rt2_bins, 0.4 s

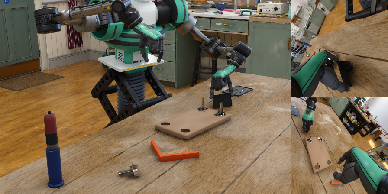R 469 -287 287, 0 1 -100, 71 70 1, 15, tips 15 26 124, 15 69 126, 6 43 74, -10 40 66, -22 39 59. L 451 135 58, 19 -9 -98, 44 90 0, 59, tips 15 4 125, 15 -96 127, 6 -45 62, -10 -43 56, -22 -42 51. Base. Camera 1516 -1206 594, -73 61 -31, 65 76 -1

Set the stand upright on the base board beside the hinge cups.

0 128 128 128 128 128 128 214 128 128 128 128 128 128 128 128 128 128 128 128 128 128 128 130 128 143 128 128 153 141 128 127 129 128 128 128 128 128 128 128 128 128 128 128 128 128 128 128
